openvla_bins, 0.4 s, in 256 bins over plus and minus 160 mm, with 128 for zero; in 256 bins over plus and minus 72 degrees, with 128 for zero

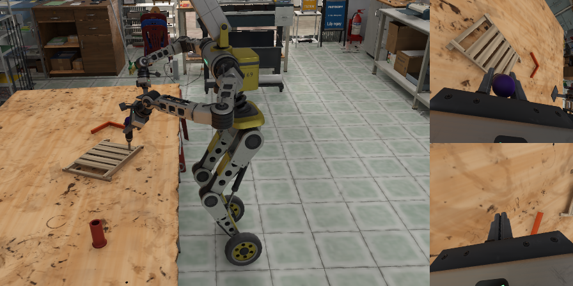R -378 -237 2199, 10 99 6, -6 6 -100, 2. L -369 -66 1657, -61 48 63, -5 -82 57, 32. Base. Camera 1664, -2 -88 -47

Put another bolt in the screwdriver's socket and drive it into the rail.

129 146 72 109 76 127 7 129 86 137 129 131 129 1 128 128 128
